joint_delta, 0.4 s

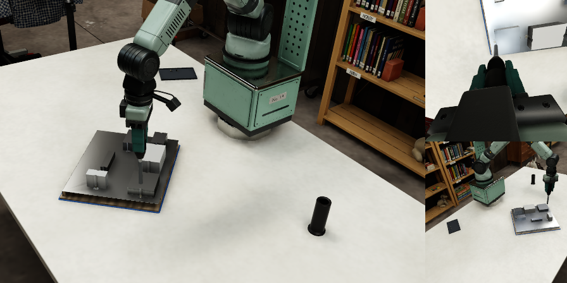R joints -25 44 -9 89 9 48 55, 513 149 967, 0 0 -100, -68 -73 0, 33. Camera 1040 1033 1687, -54 -62 -57, -78 62 7

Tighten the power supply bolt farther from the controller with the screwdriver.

R481538474481535486608467
